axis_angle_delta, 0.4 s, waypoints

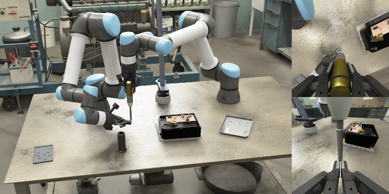R 373 -265 72, -32 86 -39, 94 34 -1, 2. L 362 -241 264, 0 -1 -100, 47 88 0, 37. Camera 2127 -376 1045, -90 11 -43, 14 99 -3

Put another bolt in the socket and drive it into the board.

right position: 0.0 0.0 -0.1; rotation: 0.54 -0.84 -0.02 0.5; gripper: 1.6
left position: 0.0 0.0 0.1; rotation: 0.35 0.91 -0.22 0.1; gripper: 2.7
